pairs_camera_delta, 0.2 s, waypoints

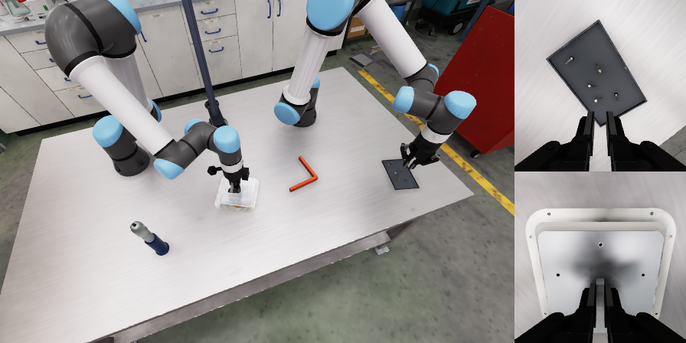R -80 63 921, 4 58 81, 16 -80 57, 7. L 583 -32 889, 4 58 81, 87 39 -32, 13. Camera 829, -4 -58 -81

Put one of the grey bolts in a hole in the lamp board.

R: position x=+0 y=+1 z=+1 rotation rx=+0.4 ry=-0.2 rz=+0.1 grip=-7 | L: position x=+0 y=+0 z=+0
